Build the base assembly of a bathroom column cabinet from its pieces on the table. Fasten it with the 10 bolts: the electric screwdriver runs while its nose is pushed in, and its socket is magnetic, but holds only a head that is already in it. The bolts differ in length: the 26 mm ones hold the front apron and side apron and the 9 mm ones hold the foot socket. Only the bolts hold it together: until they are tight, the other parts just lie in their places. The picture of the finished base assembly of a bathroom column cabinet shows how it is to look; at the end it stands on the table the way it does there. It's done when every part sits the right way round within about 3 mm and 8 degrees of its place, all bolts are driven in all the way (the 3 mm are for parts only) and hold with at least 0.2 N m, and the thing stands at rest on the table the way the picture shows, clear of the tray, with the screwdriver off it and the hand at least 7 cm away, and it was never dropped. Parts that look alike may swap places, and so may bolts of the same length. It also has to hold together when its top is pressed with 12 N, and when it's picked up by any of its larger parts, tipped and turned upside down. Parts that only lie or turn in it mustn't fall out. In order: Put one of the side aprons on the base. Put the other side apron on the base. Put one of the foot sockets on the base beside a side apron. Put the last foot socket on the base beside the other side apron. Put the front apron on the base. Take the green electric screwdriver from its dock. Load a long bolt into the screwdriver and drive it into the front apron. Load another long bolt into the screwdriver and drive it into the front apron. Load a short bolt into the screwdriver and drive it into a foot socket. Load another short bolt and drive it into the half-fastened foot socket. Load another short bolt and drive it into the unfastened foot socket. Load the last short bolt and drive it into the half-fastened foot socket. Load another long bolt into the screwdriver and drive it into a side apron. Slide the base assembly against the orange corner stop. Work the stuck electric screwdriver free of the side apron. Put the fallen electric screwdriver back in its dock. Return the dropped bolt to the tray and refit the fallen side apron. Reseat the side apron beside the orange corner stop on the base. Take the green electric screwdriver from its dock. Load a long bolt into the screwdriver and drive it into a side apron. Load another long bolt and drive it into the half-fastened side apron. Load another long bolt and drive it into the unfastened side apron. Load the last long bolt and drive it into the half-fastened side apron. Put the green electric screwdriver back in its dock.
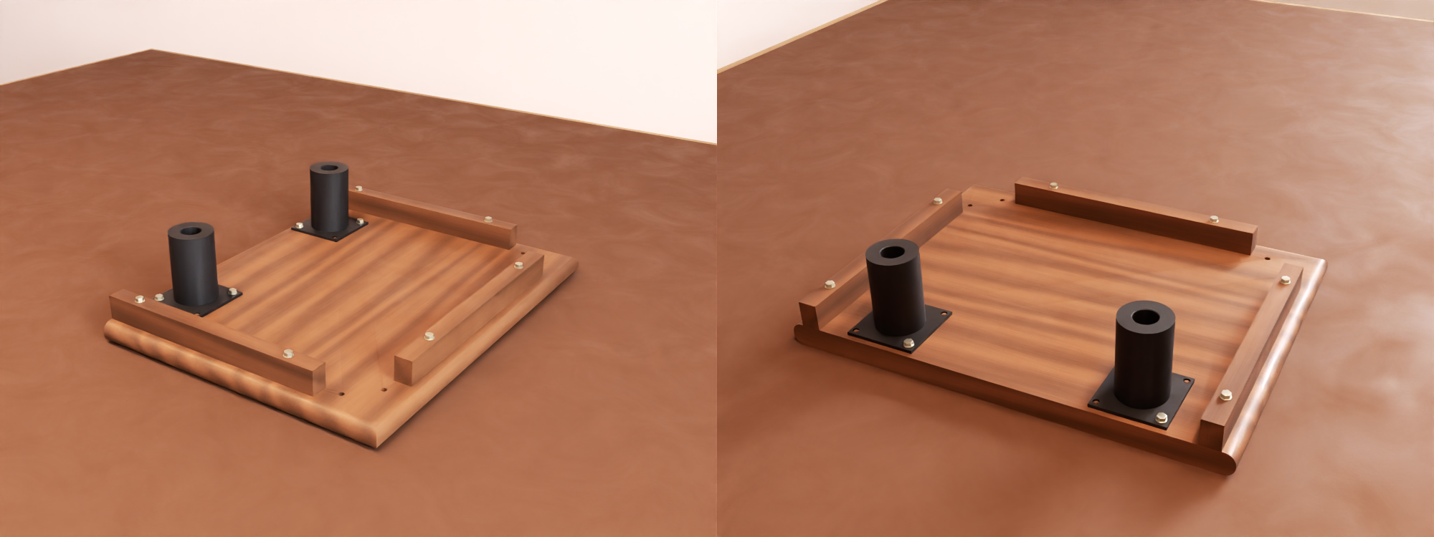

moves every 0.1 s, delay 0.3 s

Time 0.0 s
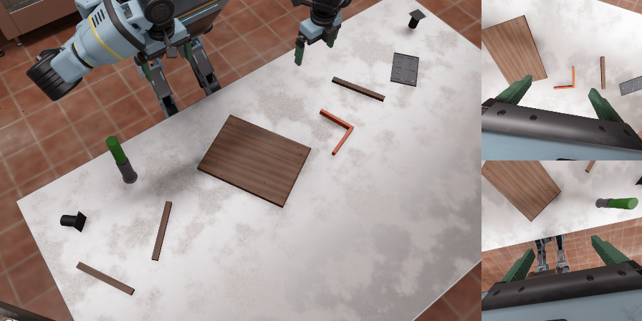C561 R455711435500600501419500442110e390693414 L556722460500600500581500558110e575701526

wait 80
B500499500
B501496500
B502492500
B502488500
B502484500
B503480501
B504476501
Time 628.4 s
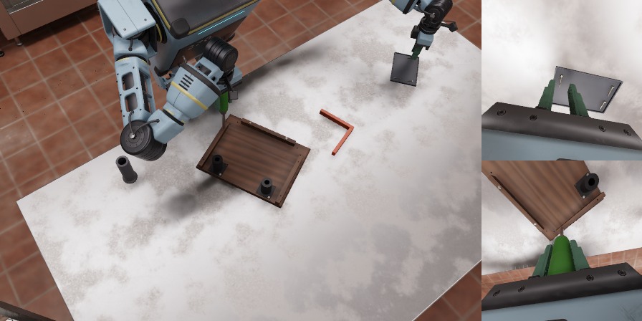C561 R489757440501600498419500441033e438735394 L669793527500600500472500404026e604730569

hold
hold
hold
R501504499
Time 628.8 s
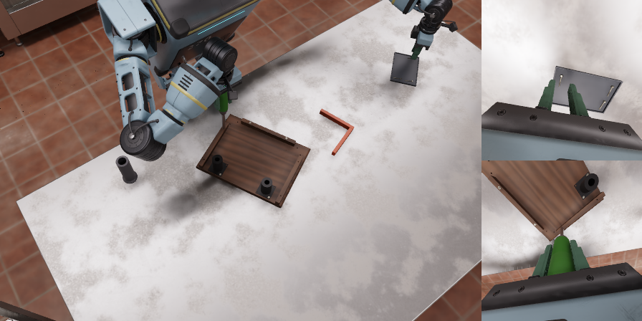C561 R489757440501600498419500441033e438735394 L668793527500600500472500404026e604730569

hold
R500504501
hold
hold
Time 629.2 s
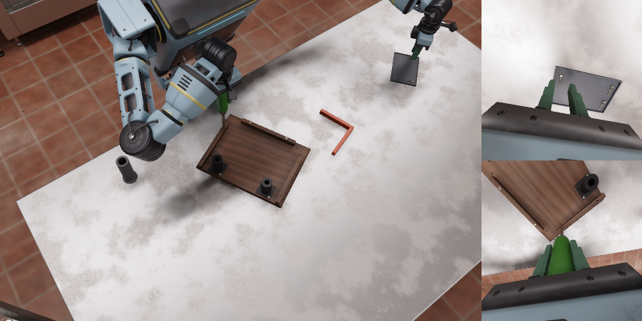C561 R489757440501600498419500441033e438735394 L668793527500600500472500404026e604730569

hold
hold
hold
hold
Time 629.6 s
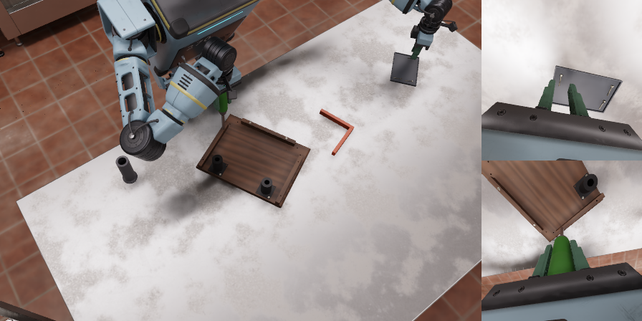C561 R489757440500600499419499441033e438735394 L669793527500600500472500404026e604730569

hold
R501504501
hold
hold
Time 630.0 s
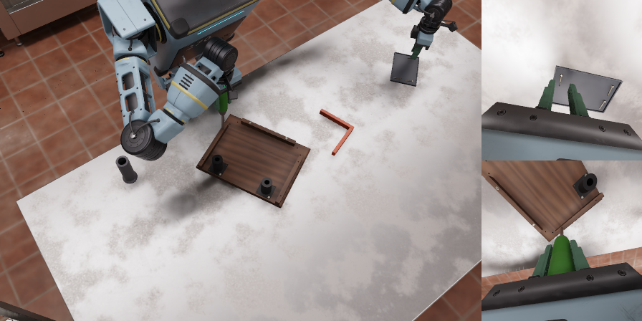C561 R489757441499600500419499441033e438735394 L669793527500600500472500404026e604730569

hold
hold
hold
hold
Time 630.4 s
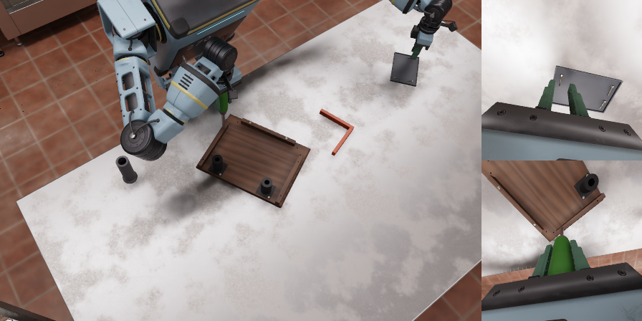C561 R489758440501600499419500442033e438735394 L669793527500600500472500404026e604730569

hold
hold
hold
hold
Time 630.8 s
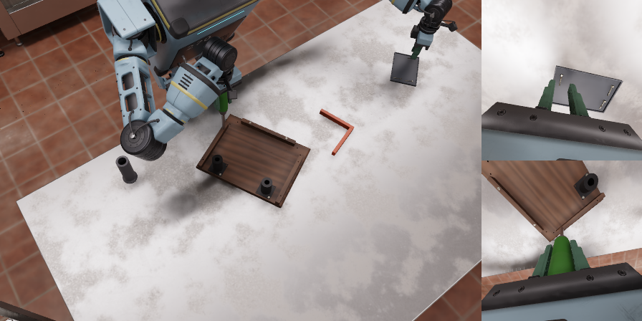C561 R489758440501600499419500442033e438735394 L669793527500600500472500404026e604730569

hold
hold
hold
hold
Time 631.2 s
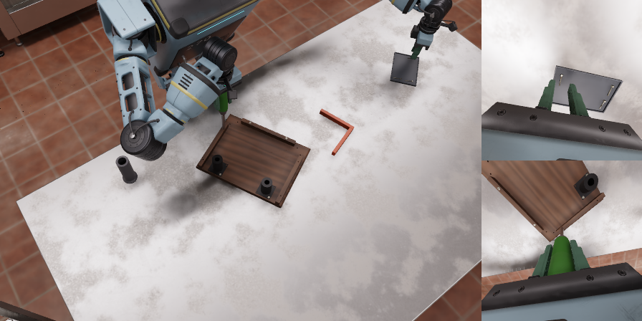C561 R489758440501600499419500442033e438735394 L669793527500600500472500404026e604730569

hold
hold
hold
hold
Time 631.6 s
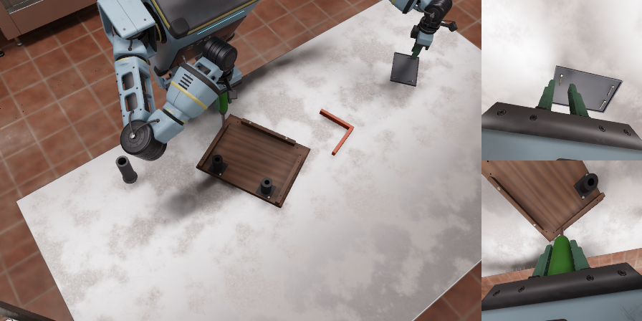C561 R489758440501600499419500442033e438735394 L669793527500600500472500404026e604730569

hold
hold
hold
hold
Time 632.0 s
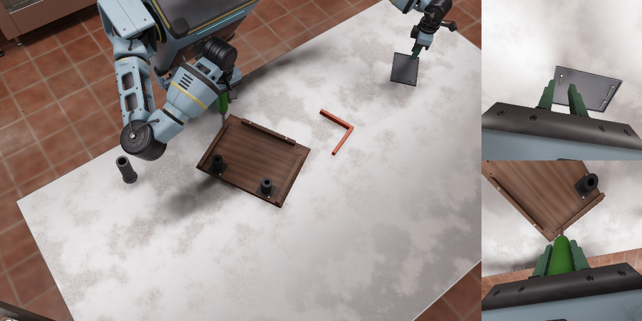C561 R489758440501600499419500442033e438735394 L669793527500600500472500404026e604730569

hold
hold
hold
hold
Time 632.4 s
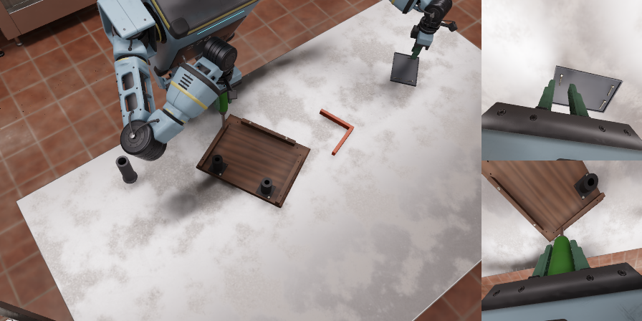C561 R489758440501600499419500442033e438735394 L669793527500600500472500404026e604730569

hold
hold
hold
hold
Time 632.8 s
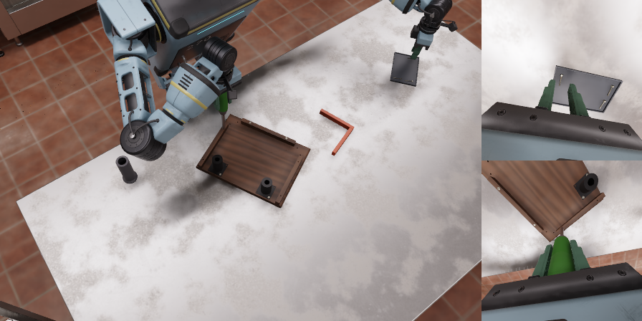C561 R489758440501600499419500442033e438735394 L669793527500600500472500404026e604730569

hold
hold
hold
hold
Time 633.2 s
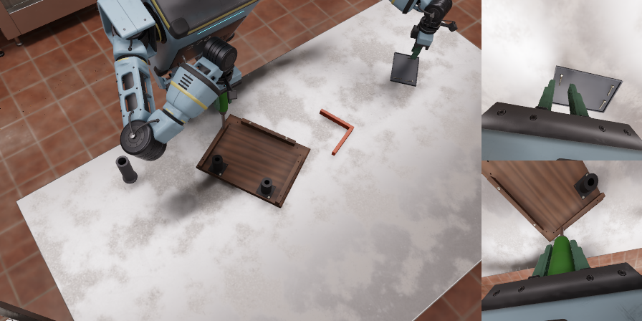C561 R489758440501600499419500442033e438735394 L669793527500600500472500404026e604730569

hold
hold
hold
R500499500 L501501500500500500490
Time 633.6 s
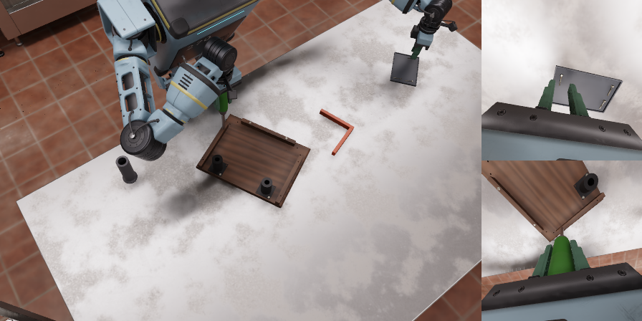C561 R489758440501600499419500442033e438735394 L669793527500600500472500404026e604730569

R500485500e500479496 L503502500
R499476500e498463494 L505503501500500500476
R499477501e498467495 L506504502
R500484501 L506505503
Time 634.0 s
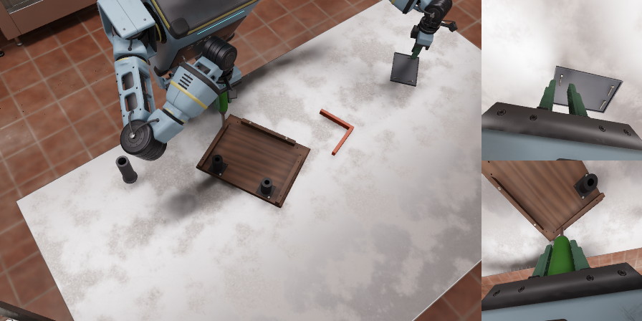C561 R489755440500600499419500442033e438732393 L669793527500600500472500404016e604730568

R501490500 L506506503
Re500491500 L505507502
L502507501
L500505500
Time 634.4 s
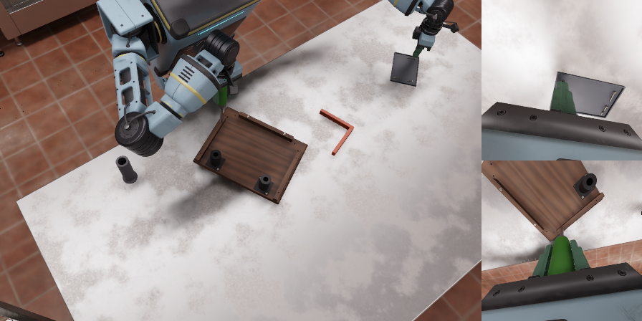C561 R489749441497600503419500442033e437724392 L672796528500600499472499404000e605732565

L498503497
L496501493
L495501491
L496501492
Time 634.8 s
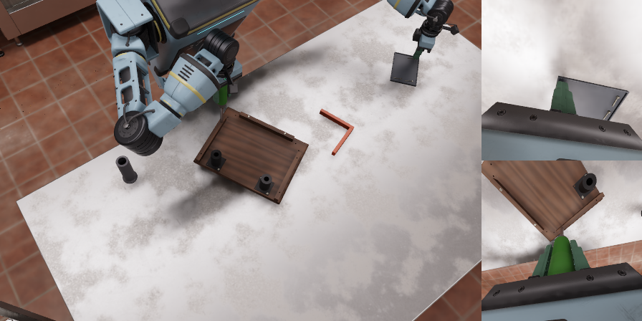C561 R489749441497600502419499442033e437723392 L672798528500600500472499404000e605732564

L496500493
L497500495
hold
L500499500
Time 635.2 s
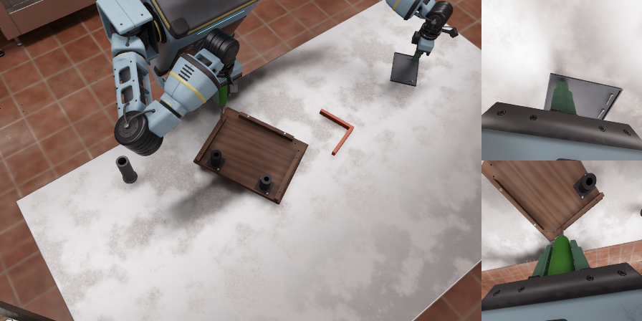C561 R489749441497600502419499442033e437723392 L671798524500600500472500404000e605732563

L500495500500501500500
L499491501500504500525
L496491505500512500500
L494493507500516500520
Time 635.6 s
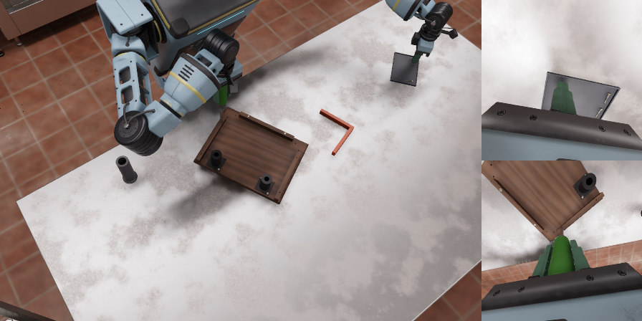C561 R489749441497600502419499442033e437723392 L670797523500600500472500404000e605732563

L494495506500514500500
L496497504500509500500
hold
L500499501500501501500
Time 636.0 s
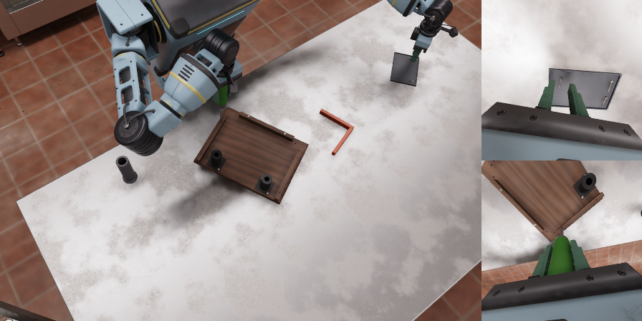C561 R489749441498600502419499442033e437723392 L668793525500600500454500411026e604730568

hold
hold
hold
hold
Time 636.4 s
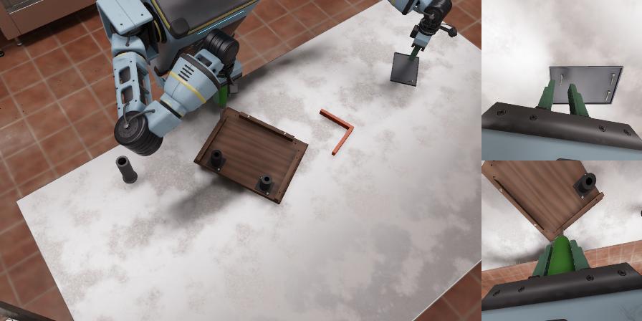C561 R489749441498600502419499442033e437723392 L668793526499600500450500413026e604730568

hold
hold
hold
hold
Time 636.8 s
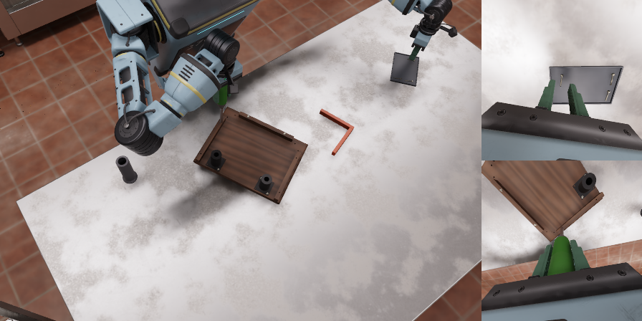C561 R489749441498600502419499442033e437723392 L668793526499600500450500413026e604730568

hold
hold
hold
hold
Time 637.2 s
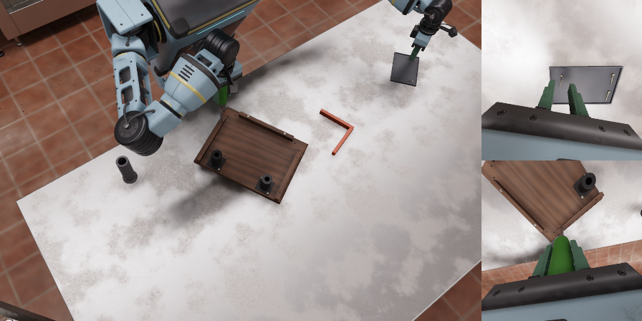C561 R489749441497600502419499442033e437723392 L668793526499600500450500413026e604730568

hold
hold
hold
hold
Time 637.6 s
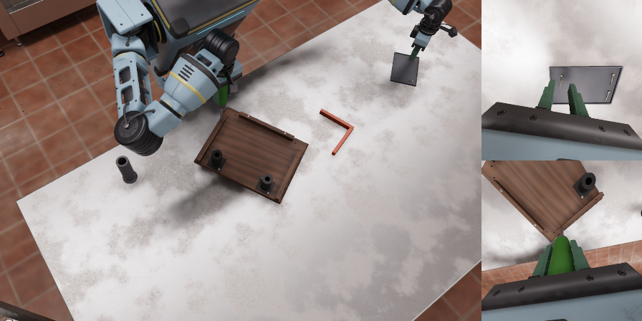C561 R489749441498600502419499442033e437723392 L668793526499600500450500413026e604730568

hold
hold
hold
hold
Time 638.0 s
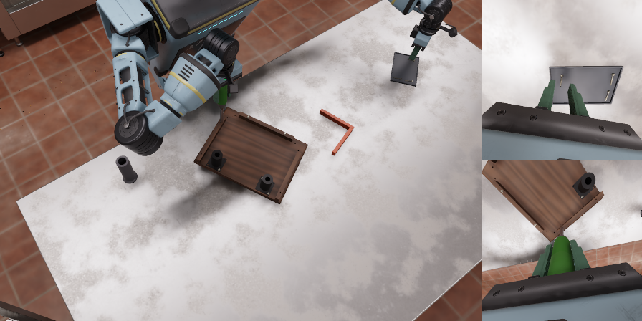C561 R489749441498600502419499442033e437723392 L668793526499600500450500413026e604730568

hold
L500501501500500500494
L500503501500497499500
L501505501500494500493
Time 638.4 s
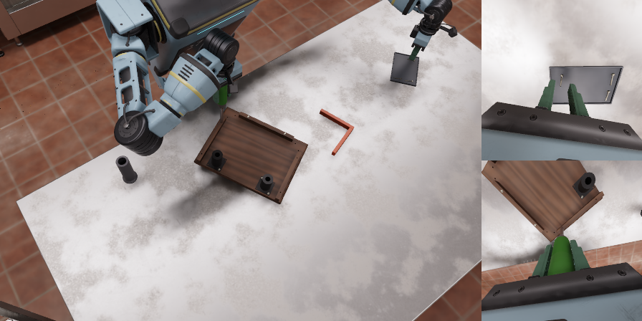C561 R489749441498600502419499442033e437723392 L668793526499600500450500413026e604730568

L501507501500491500500
L500509500500489500500
L500509500500492500500
L500507500499496500500
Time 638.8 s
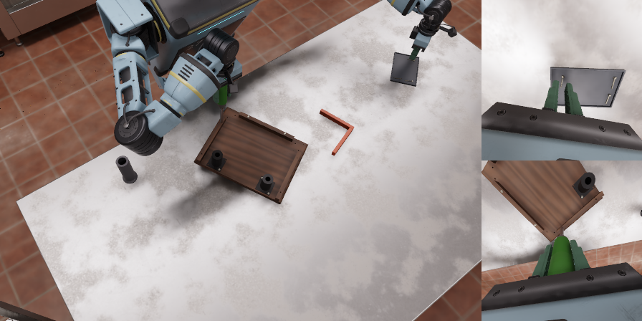C561 R489749441498600502419499442033e437723392 L668795526499600500458500409013e604731568

L499506501
L500506501
L500504500
hold
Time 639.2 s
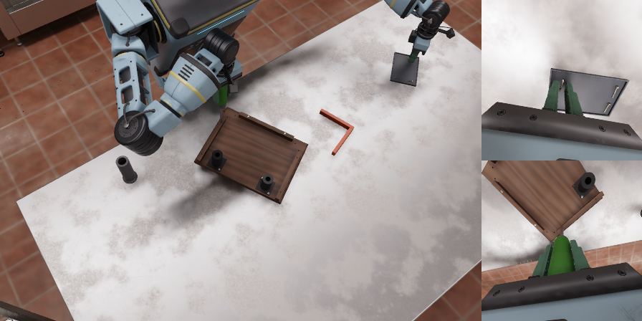C561 R489749441498600502419499442033e437723392 L668799526499600499465499406013e604732568

hold
L499501500500500500487
hold
hold
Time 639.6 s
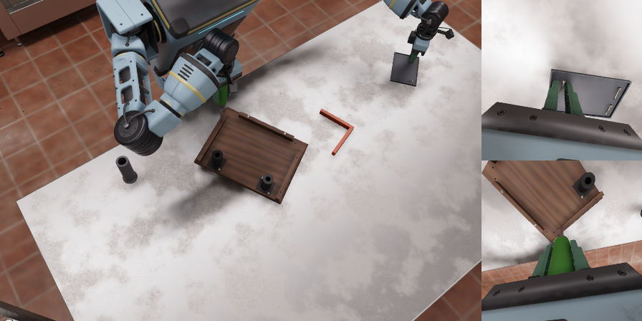C561 R489749441498600502419499442033e437723392 L668799526499600499465499406013e604732567

hold
hold
L500501500
hold
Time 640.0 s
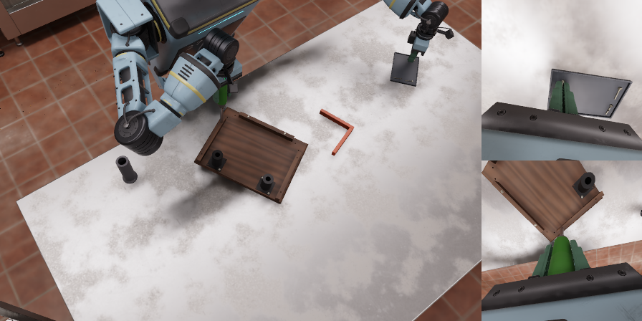C561 R489749441498600502419499442033e437723392 L668799526500600500465499406002e604732568

hold
hold
hold
hold
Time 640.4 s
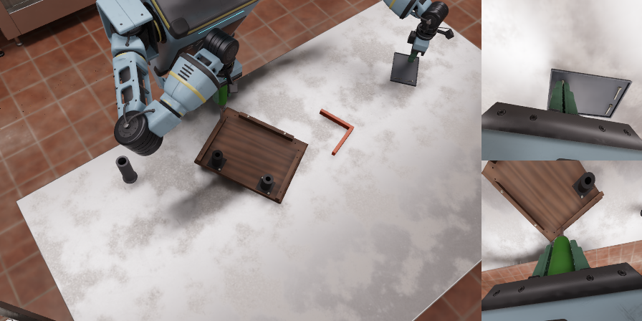C561 R489749441498600502419499442033e437723392 L668799526499600500465499406002e604732568

hold
hold
hold
hold
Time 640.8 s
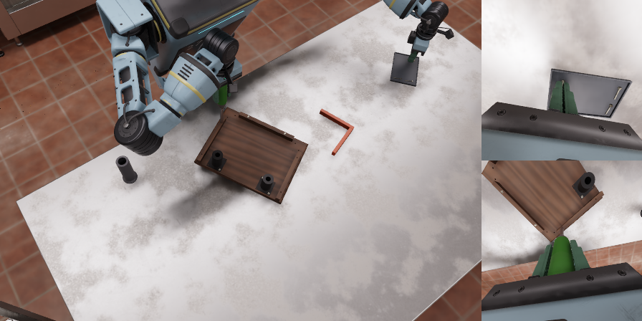C561 R489749441498600501419499442033e437723392 L668799526499600500465499406002e604732568

hold
hold
hold
hold
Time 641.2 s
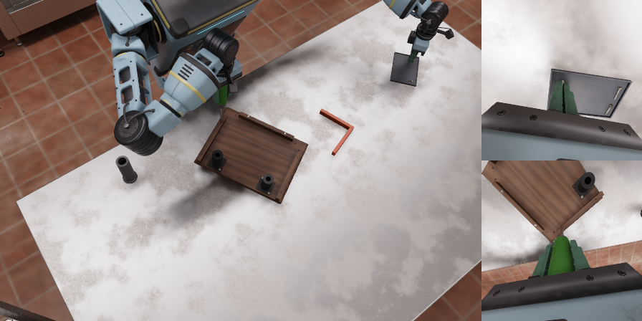C561 R489749441498600501419499442033e437723392 L668799526499600500465499406002e604732568

hold
hold
R501499499
R502503499e497495499
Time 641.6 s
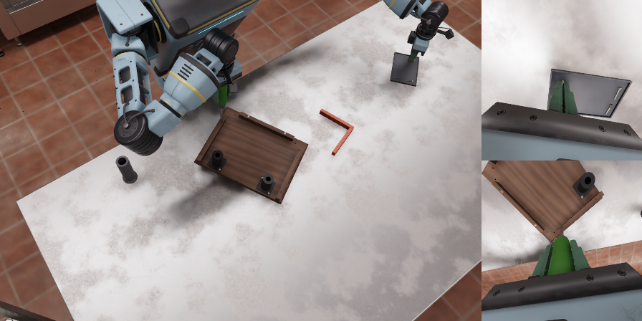C561 R489749441498600501419499442033e437723392 L668799526499600500465499406002e604732568

R502506500e495493498
R502508500e496494499
R501508500e495496499
R500507499e495495499
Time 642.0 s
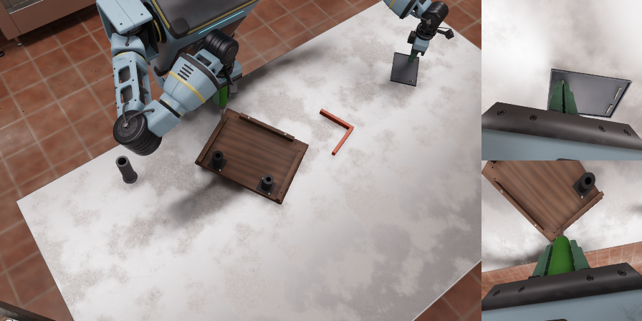C561 R489751441499600500419499442033e436722392 L668799526500600499465499406002e604732568

R500505499
hold
hold
hold
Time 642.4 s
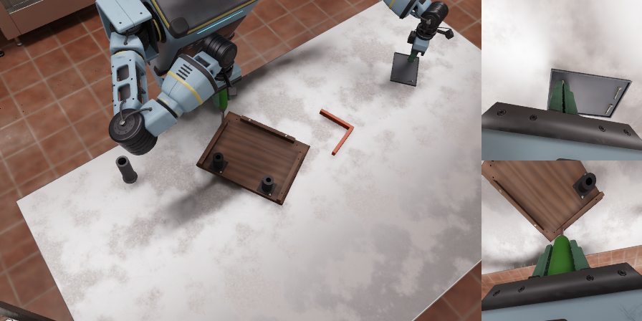C561 R489755441501600500419500442033e434721391 L668799526500600499465499406002e604732567

hold
hold
R501500499e500495500
R501502499e499493499
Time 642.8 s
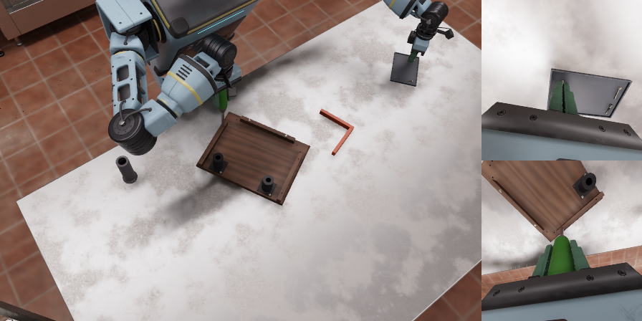C561 R489755441501600499419500442033e434721391 L668799526500600499465499406002e604732567

R501503499e499493499
R501503499e498493500
R501503498e498492500
R500504498e498493499
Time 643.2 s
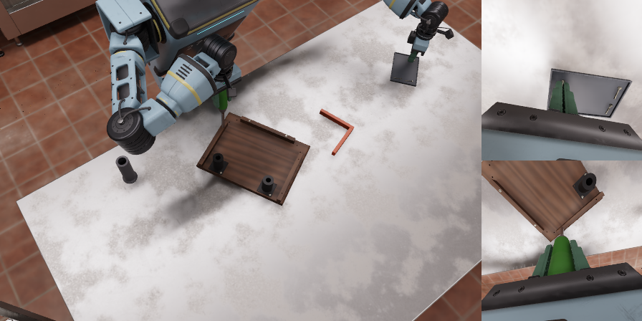C561 R489756441501600499419501442033e433719391 L668799526500600499465499406002e604733568

R500505499e499494500
R500505499e500494500
R500507499
R500498500500500500500 L500499499
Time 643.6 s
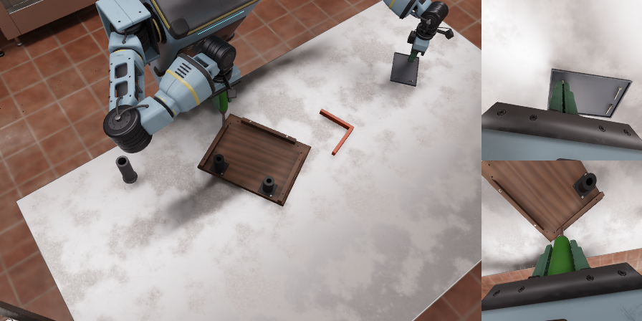C561 R489757441502600499419501442033e432716391 L668799526499600499465499406002e604732567

R500496499500501501500
hold
L501500500
hold
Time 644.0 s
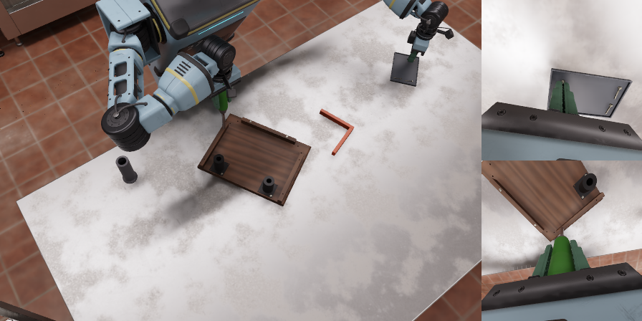C561 R489756441502600499419501442033e432715391 L668799526499600499465499406002e604733568

hold
hold
R500500500500500502500 L500500500
R500502500
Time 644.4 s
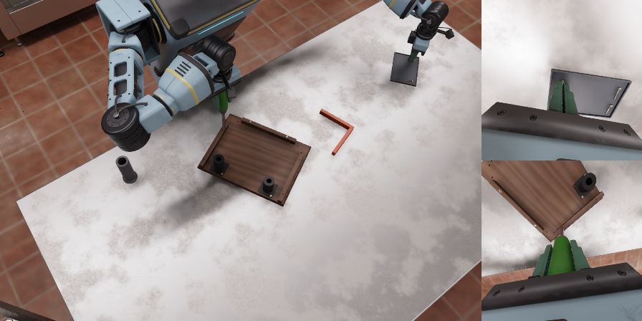C561 R489757441502600499419501442033e431715391 L668799526499600499465499406002e604733568

R500504500
R500505499
hold
R500504499
